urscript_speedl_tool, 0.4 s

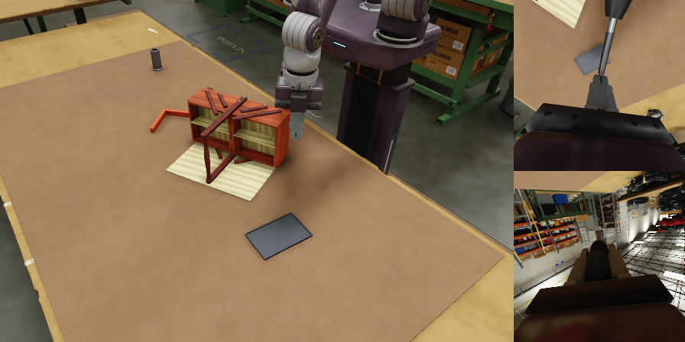R 100 500 882, -10 13 -99, 99 0 -10, 34. L 86 509 741, 0 100 0, 99 0 -11, 2. Base. Camera 802, 0 64 77, 100 0 0

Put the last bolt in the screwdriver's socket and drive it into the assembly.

speedl(in_tool([0.000, 0.000, 0.000, 0.00, 0.00, 0.00]), a=5) # right
rq_move(255) # right
speedl(in_tool([0.010, 0.000, -0.001, 0.00, 0.00, 0.00]), a=5) # left
rq_move(255) # left
set_base([0.000, 0.000, 0.000])
